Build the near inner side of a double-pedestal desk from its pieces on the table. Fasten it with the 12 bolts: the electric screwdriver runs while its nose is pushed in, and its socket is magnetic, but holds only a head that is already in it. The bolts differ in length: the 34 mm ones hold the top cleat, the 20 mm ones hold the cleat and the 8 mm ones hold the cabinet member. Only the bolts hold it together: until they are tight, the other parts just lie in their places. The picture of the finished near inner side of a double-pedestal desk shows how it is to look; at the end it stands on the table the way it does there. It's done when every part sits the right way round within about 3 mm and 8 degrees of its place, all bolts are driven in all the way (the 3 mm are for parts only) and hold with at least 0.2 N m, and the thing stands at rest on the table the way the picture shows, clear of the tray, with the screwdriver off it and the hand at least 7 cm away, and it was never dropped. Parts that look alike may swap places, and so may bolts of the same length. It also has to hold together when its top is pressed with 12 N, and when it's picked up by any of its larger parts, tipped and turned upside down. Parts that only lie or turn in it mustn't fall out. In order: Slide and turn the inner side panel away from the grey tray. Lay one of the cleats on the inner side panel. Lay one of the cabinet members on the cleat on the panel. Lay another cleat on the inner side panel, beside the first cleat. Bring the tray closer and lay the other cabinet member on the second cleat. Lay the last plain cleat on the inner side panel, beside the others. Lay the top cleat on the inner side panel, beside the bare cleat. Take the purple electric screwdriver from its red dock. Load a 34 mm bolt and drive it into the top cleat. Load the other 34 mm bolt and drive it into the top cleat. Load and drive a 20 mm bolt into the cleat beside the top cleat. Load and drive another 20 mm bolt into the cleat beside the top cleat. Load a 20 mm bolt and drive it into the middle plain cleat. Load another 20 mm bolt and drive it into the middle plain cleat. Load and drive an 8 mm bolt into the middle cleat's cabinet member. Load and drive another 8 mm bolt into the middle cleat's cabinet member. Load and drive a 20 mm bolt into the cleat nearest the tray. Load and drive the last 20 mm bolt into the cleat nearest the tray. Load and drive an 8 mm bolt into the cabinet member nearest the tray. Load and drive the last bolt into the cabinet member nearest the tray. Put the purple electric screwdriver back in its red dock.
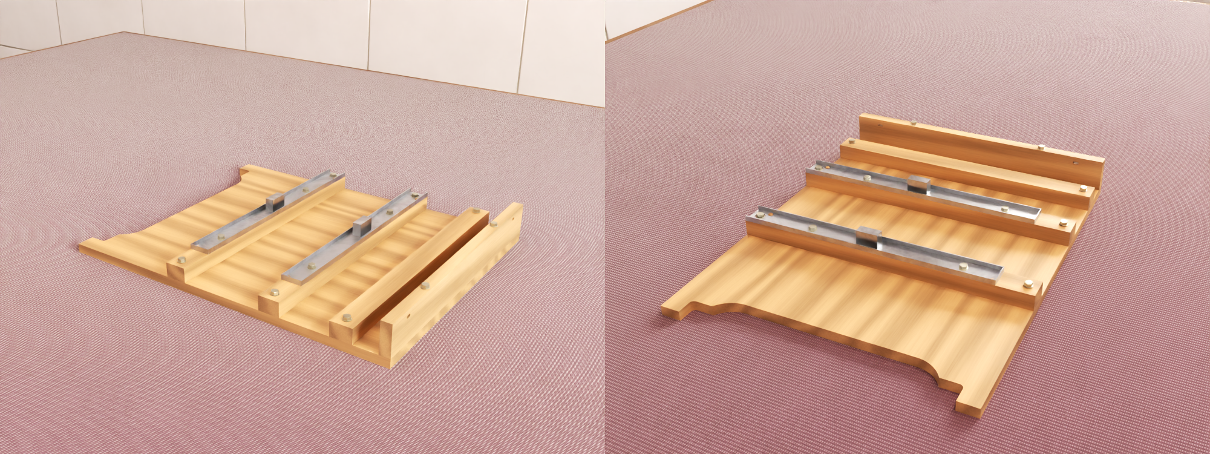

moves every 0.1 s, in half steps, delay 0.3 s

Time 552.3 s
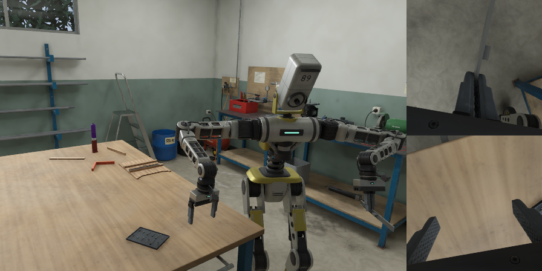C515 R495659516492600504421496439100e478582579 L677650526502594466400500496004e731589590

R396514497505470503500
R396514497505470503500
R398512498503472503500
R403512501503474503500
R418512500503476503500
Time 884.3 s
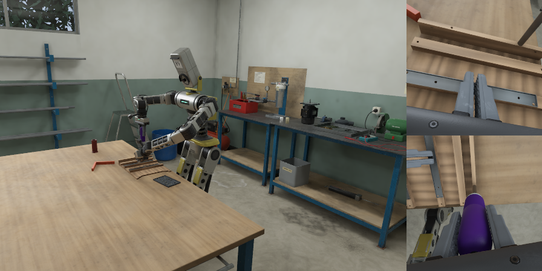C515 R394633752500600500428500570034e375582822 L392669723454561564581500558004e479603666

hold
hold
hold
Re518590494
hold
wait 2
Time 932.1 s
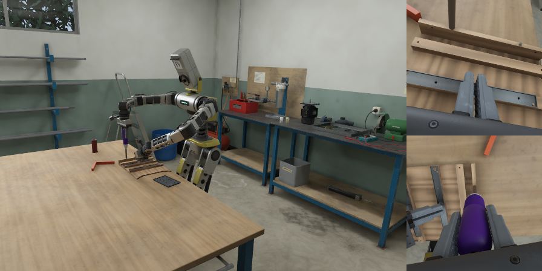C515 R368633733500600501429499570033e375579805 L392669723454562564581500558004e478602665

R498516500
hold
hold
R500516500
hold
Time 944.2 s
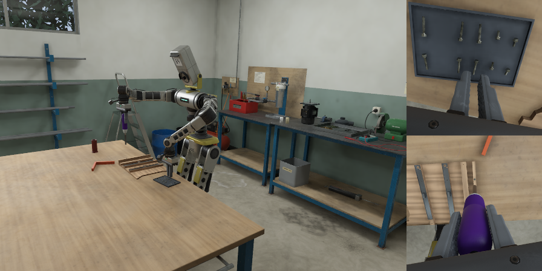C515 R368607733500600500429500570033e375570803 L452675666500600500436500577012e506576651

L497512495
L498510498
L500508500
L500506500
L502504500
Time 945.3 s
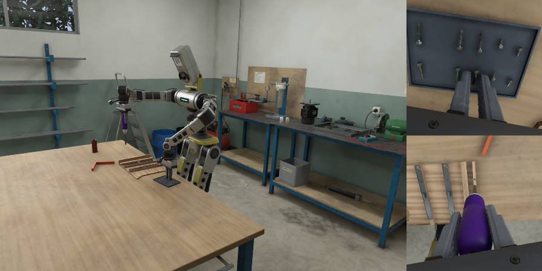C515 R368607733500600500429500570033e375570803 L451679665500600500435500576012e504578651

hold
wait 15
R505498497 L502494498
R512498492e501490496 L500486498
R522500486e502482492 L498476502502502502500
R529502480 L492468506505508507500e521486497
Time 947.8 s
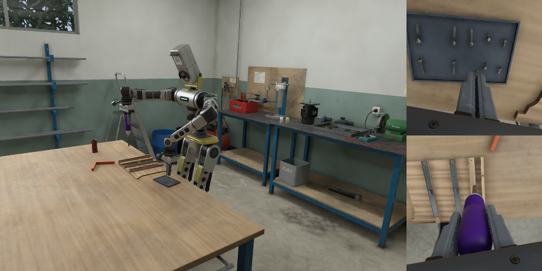C515 R377608727500600500429500570033e376568798 L448669667491599507444489582001e511573650

R558506462500500500500 L462472541523550552500
R556498461 L458470542520548558500
R555502463 L457478544517544559500
R553504463 L457480544513542560500
R553504465 L457482544510538564500
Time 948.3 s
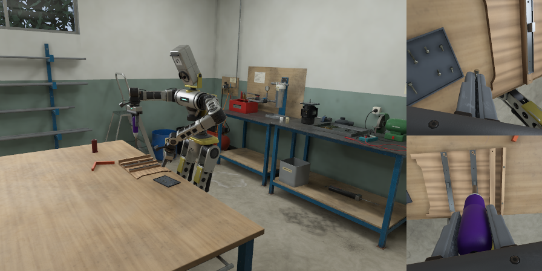C515 R392609717499600500429500570033e380567786 L438660678460584538495457590001e521577651

R555502465500500502500 L459486546507534567500
R555502463 L459490546507530571500
R555504463 L460492540504526573500
R553504463 L463494537502520572500
R548502468 L470498532502514566500
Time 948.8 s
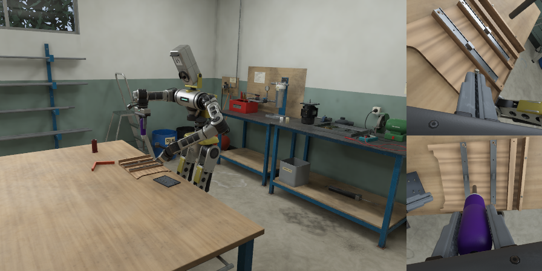C515 R407610707499600500429499570033e386567775 L426656690437548562549463579001e524594656

R541498474 L475502527500510555500
R529498482 L483504519499506541500
R517498487 L489504512500504527500
R508500494 L494502507499502514500
hold
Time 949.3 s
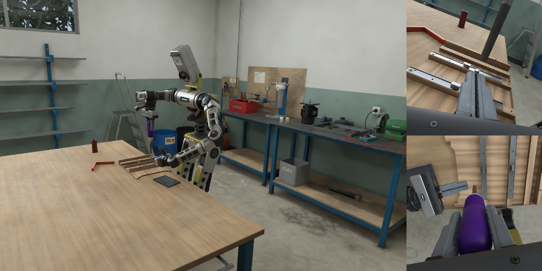C515 R418611699499600500429499570033e393567766 L419655697430510571570495571001e520614666

R500498500 L500500500500500500500
L500500500
hold
hold
hold
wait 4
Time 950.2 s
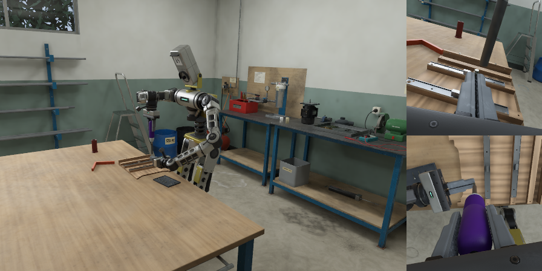C515 R419611698499600500429499570033e394567765 L418656698430506571571500570001e518616668

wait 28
R498502498
R497504495
R495506495
R497504495
R498502498
R500502498
R500502500
R500502500
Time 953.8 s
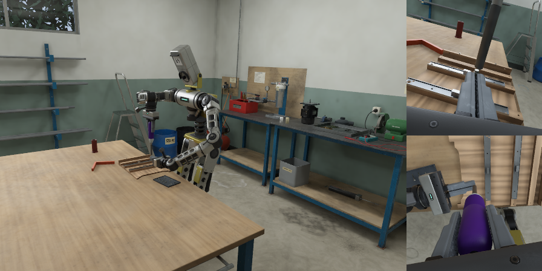C515 R419613697499600500429499570033e394568764 L418656698430506571571500570001e518616668

R500502500
R500502500
R500504500 L500498500
R500506500
R500506500
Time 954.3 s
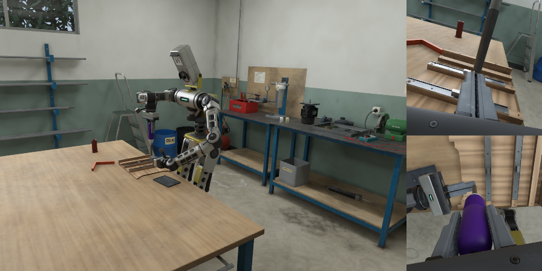C515 R419614697499600500429499570033e394568764 L418656698430506571571500570001e518616668

R500506500
R500508498
R500510498
hold
R502508500
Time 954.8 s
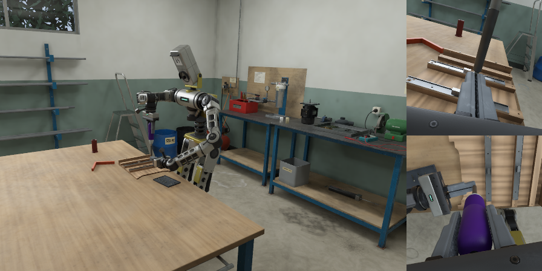C515 R419614697499600500429499570033e394568764 L418656698430507571571500570001e518616668

hold
hold
R502504500
R500500500
R500496500
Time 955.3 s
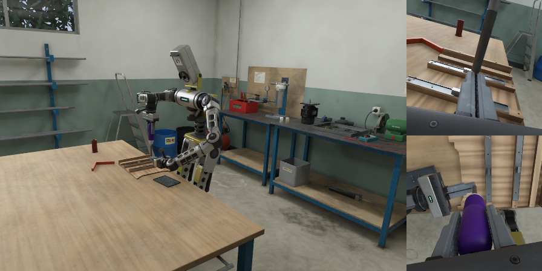C515 R419615696499600500429499570033e395569764 L418656698430507571571500570001e518616667

R502492500
hold
hold
R500498498
hold
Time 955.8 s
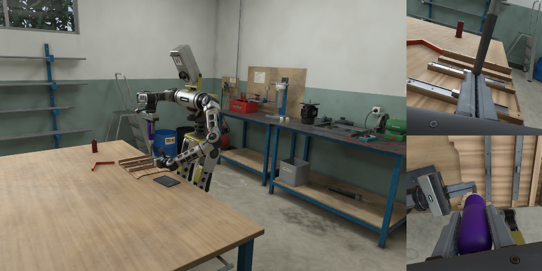C515 R419614697498600500429499570033e395568764 L418655698430506571571500570001e518616668

hold
R502496500498500500500
hold
hold
hold
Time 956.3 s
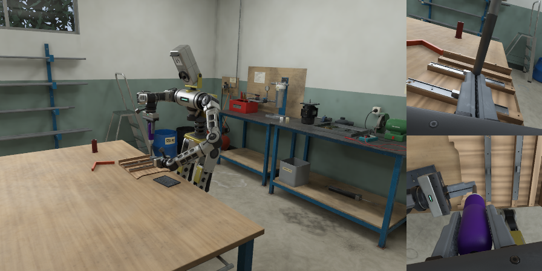C515 R419614696498600500429499570033e395568764 L418655698430505571571500570001e518616668

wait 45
L500502500500500500514
L500502500500500500505
hold
L500500502500500500506
hold
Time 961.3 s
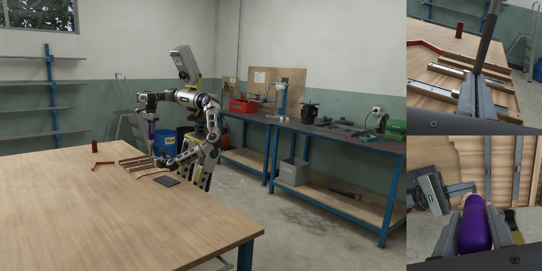C515 R419614696499600500429499570033e394568764 L418656698430505571571500570014e518616668

hold
hold
hold
L500498498500500500503
L503498497
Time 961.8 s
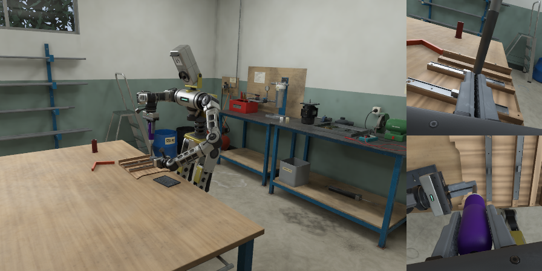C515 R419614696499600500429499570033e394568764 L418656698430505571571500570009e518616668

L506498493
L510500490e505494489
R496498501 L511500486498500500500
R487498505 L511500486
R475500511 L508500494498502498500
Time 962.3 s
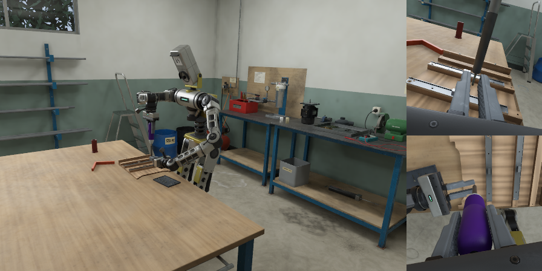C515 R419614697499600500429499570033e394568764 L419656697430505571571500570012e519616668

R464506516 L498502502497502495500
R452508522 L485502511493502494503
R439508527 L475506521488504491500
R432508530 L466510531484506488495
R429508531 L458510540481506485500
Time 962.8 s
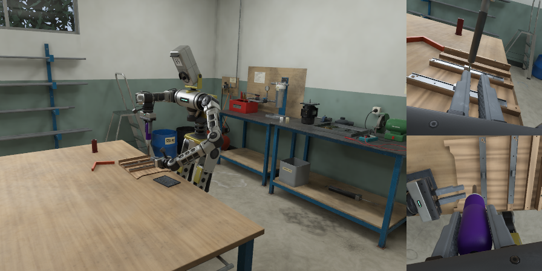C515 R411615700499600499429499570033e390570769 L420656696431510572572500569014e519613665

R429508531 L455510543479506483496
R427510531 L455510545479506483500
R427512531 L455512543480506481500
R428512529 L455512545480506481500
R430512529 L455512543479506483500
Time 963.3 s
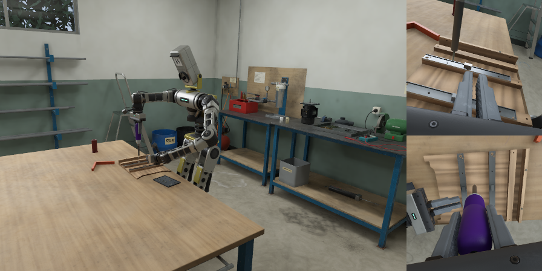C515 R392618708499600500429500570033e383571779 L409659706438531572576501565007e508610663

R432510530 L455512543479506483500
R434510528 L458512540481506483503
R441512526 L463510535483506486503
R450514522 L472512526486504489497
R462516516 L482514518490502492500e456478513
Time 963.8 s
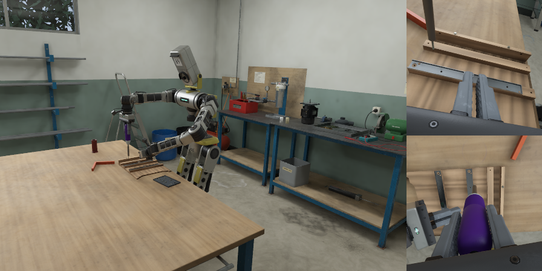C515 R374622716499600500429500570033e379572788 L397662718449553568580500560010e488602662

R471516510 L490518510
R484514507 L495518505
R494510501 L500518502498500500500
R500506500 L500514502
R500504498 L500510502
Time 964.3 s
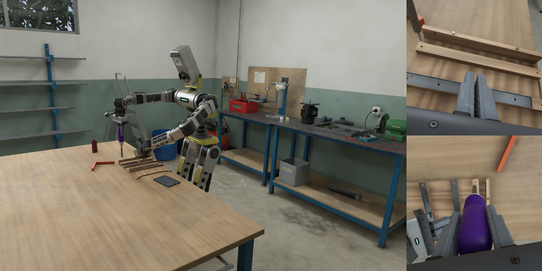C515 R364626720499600500429500570033e378574791 L392666722454561564581500559003e478599666

L500508500
R502498500
hold
hold
hold
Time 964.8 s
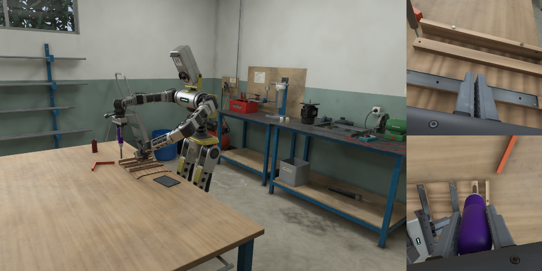C515 R364628719499600500429499570033e378575791 L392669722454562564581500559003e477600667

hold
hold
hold
hold
hold
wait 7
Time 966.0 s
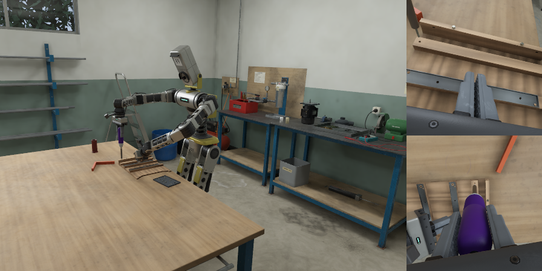C515 R364628720499600500429499570033e378575791 L392669722454562564581500559003e477600667

hold
hold
hold
hold
hold
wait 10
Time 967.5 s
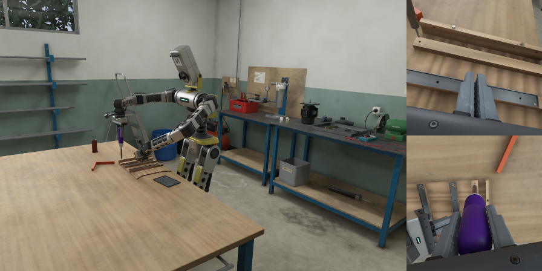C515 R364628720499600500429499570033e378575791 L392669722454562564581500559003e477600667

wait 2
R500498500
R498502500
R498506500
R498508500
R500506500
R500504500
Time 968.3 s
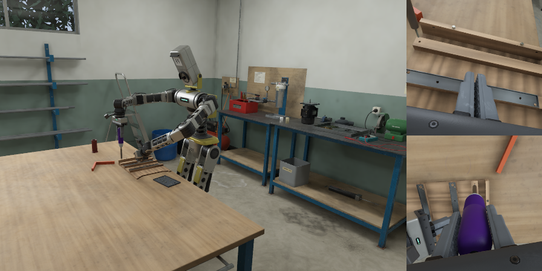C515 R364628719499600500429499570033e378575791 L392669722454562564581500559003e477600667

R502502500
R500502500
R500502500
R500504500
R500506500
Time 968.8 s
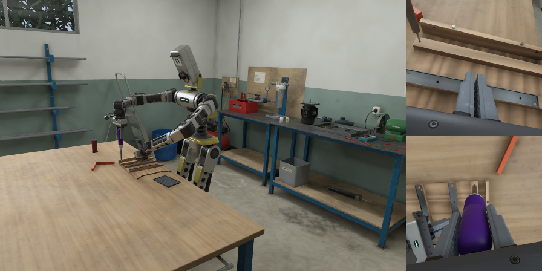C515 R364630719499600500429499570033e378576791 L392669722454562564581500559003e477600667

R500506500
R500508500
R500508500
R500508500
R500508500
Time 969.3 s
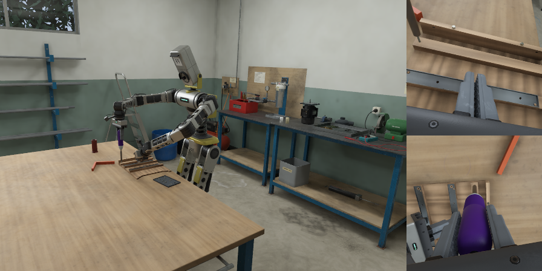C515 R363633719499600499429500570033e378577791 L392669722454562564581500559003e477600667

R502508500
R500508500
R500510500
R500498500
hold
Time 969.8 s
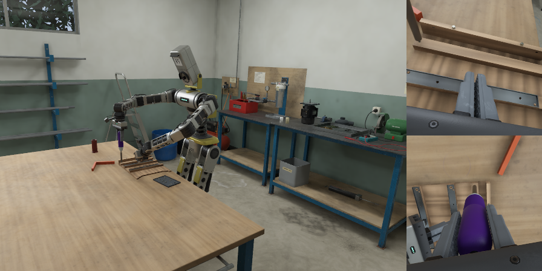C515 R364634719499600500429499570033e379578790 L392669722454562564581500559003e477600667

hold
R500498500
hold
hold
hold
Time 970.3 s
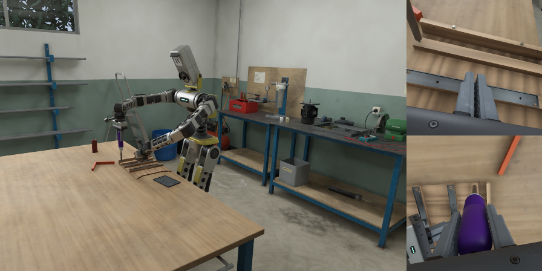C515 R364634719499600500429499570033e379578790 L392669722454562564581500559003e477600667

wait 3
R500502500
R500508500
R500514500
R500518500
hold
R500514500
hold
R500516500
hold
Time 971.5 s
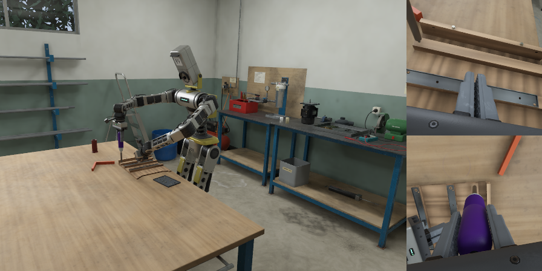C515 R364635719499600500429499570033e379578790 L392669722454562564581500559003e477600667

hold
R500516502
R500518502
hold
hold
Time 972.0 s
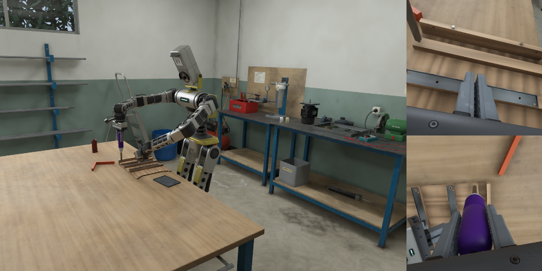C515 R364636719499600500429499570033e379579790 L392669723454562564581500559003e477601667

hold
hold
R500518500
hold
hold
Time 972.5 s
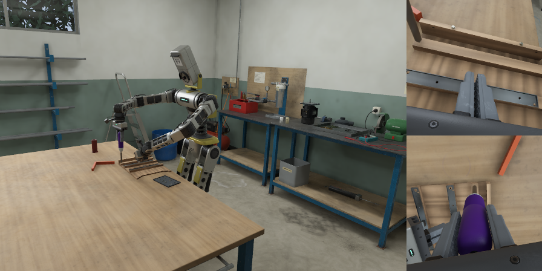C515 R364636719499600500429499570033e379579790 L392669723454562564581500559003e477600667

hold
hold
hold
hold
hold
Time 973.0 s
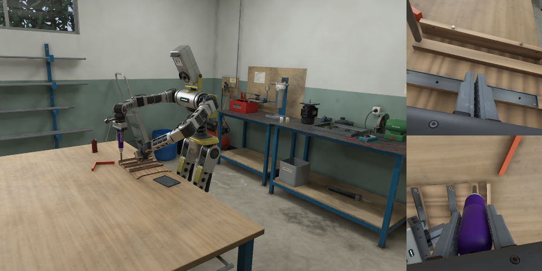C515 R364636719499600500429499570033e379579790 L392669723454562564581500559003e477600667

hold
hold
R500518500
hold
hold
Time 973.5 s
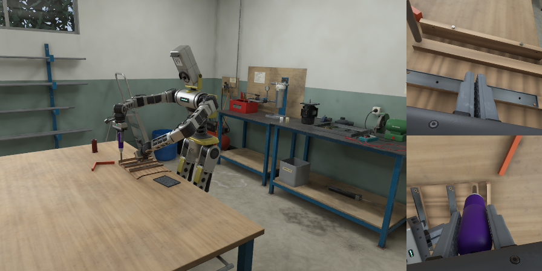C515 R364636719499600500429499570033e379579790 L392669723454562564581500559003e477600667

hold
hold
R500518502
hold
R500520500
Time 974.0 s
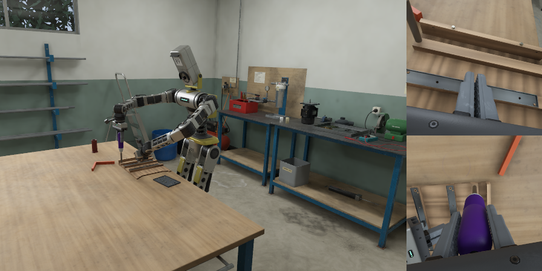C515 R364636719499600500429499570033e379579790 L392669723454562564581500559003e477600667

hold
R500518500
hold
hold
hold
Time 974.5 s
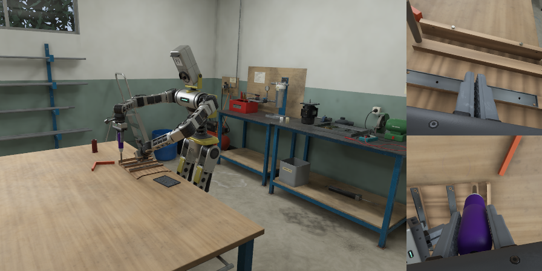C515 R364637719499600500429499570033e379579790 L392669723454562564581500559003e477600667

hold
R500518502
hold
hold
hold
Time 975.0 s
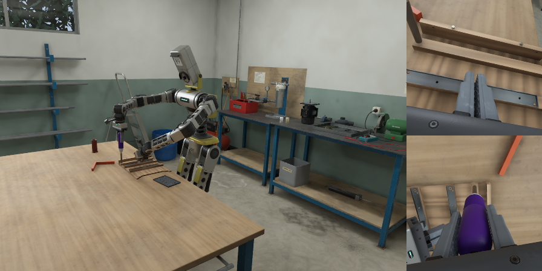C515 R364637719499600500429499570033e379579790 L392669723454562564581500559003e477600667

hold
hold
hold
R500518500
hold
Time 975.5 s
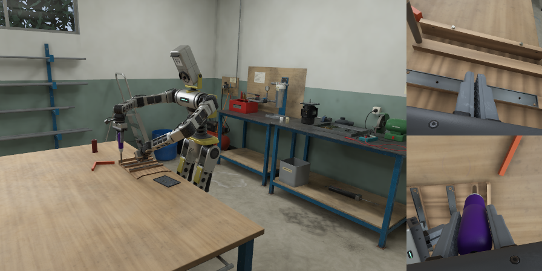C515 R364637719499600500429499570033e379579790 L392669723454562564581500559003e477600667

hold
hold
hold
hold
R500518500
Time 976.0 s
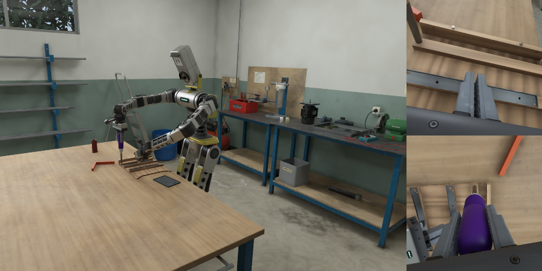C515 R364637719499600500429499570033e379579790 L392669723454562564581500559003e477600667

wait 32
L498502500
L498504500
R500516500 L498508500
R500512500 L498508500
R500508500 L500506500
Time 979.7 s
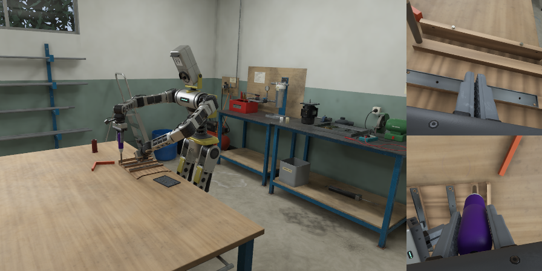C515 R364637719499600500429499570033e379579790 L392669723454562564581500559003e477601667

R500502500
R498498500
R498496500
R498494500
R498488500
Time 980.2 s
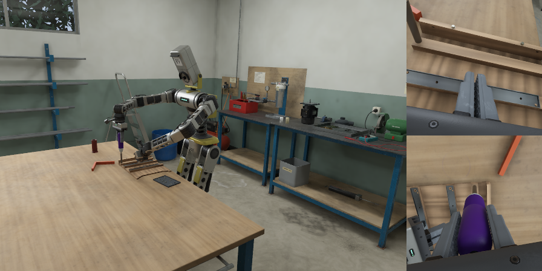C515 R364636719499600500429499570033e379579790 L392669723454561564581500558003e477601667

R500478500
R500468500
R502460500 L502502498
R500452500 L503496497
R498444500 L506482491496504501500
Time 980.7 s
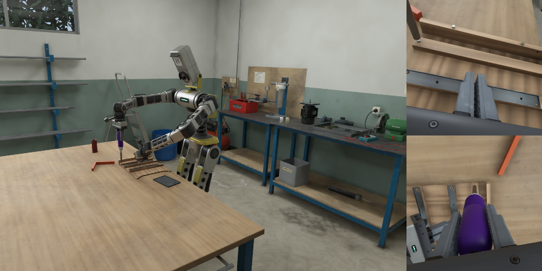C515 R363632719499600499429499570033e379577790 L392669723454561564581500559003e477601667

R498442500 L514468483489508502500
R500440500 L530464459476516505500
R502442500 L543466438466524507505
R502444500 L552474424457532507500
R500452498 L557484419456538506500
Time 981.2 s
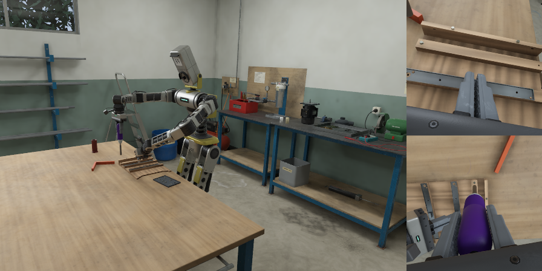C515 R363618719499600500429500570033e378570790 L395664718457566561585507553003e479594663

R500464500 L560494413456540506500e532446476
R500476500 L563504410456542504503
L563508410457544501500
L565510410458546497500
R500498500 L563508410460548495500
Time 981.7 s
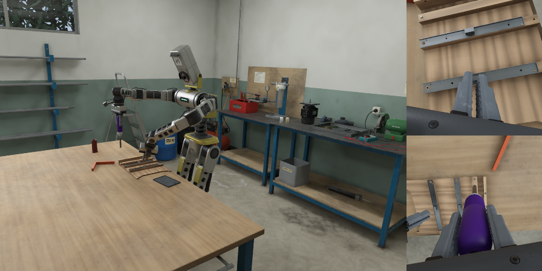C515 R363608719499600500429500570033e379565789 L409660698468583545594526520010e486580656

L563510410462548494500
L563516410465548492500e520480494
Re500506498 L563524412465548490505
L560530417468548487500
L555534426474544486497
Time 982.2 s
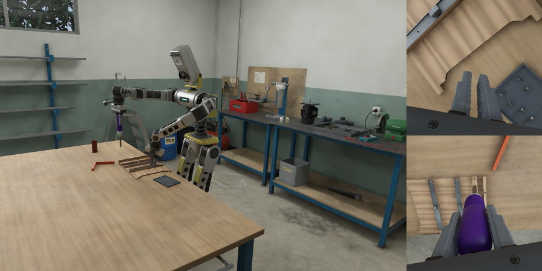C515 R363607719499600500429500570033e379564789 L427663672487597520591520465010e496572652

L537534443482532490500e506516499
L526540465487520493500
L510532484
L501520496
hold
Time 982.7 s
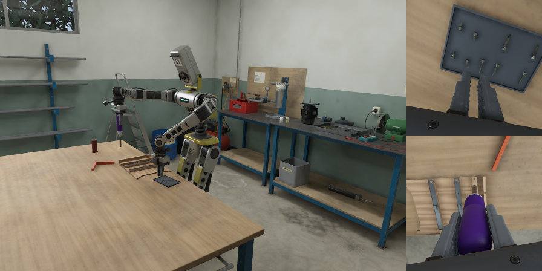C515 R363607719499600500429499570033e379566789 L440672655500600501575501434012e498575652

hold
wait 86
L502502500
L503504503
L505508505500498500500
L505510507
